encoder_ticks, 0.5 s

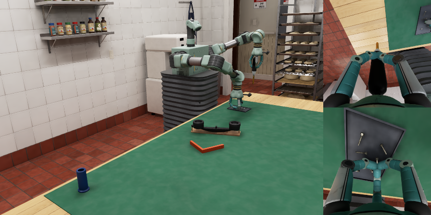R joints 95 11 -120 101 -111 71 -6, 441 -19 4, 0 0 -100, -25 -97 0, 0, tips 0 -8 131, 7 4 131, -6 4 131. L joints 120 55 -104 109 -110 117 -57, 441 300 269, 0 -1 -100, 33 -94 1, 18, tips 0 5 145, 4 -4 145, -34 -21 146. Torso joints 300. Base. Camera 1369 -1873 671, -64 71 -30, 75 66 -5
3126,2173,682,3201,784,2858,1980,0,0,-8,131,7,4,131,-6,4,131,3409,2678,870,3288,797,3376,1397,18,0,5,145,4,-4,145,-34,-21,146,300,0,0,2048

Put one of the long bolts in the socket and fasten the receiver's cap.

3154,2180,695,3217,803,2875,1970,0,0,-7,131,4,2,129,-4,2,130,3410,2677,870,3286,798,3378,1395,20,0,-21,126,-27,15,114,2,2,127,301,0,0,2048
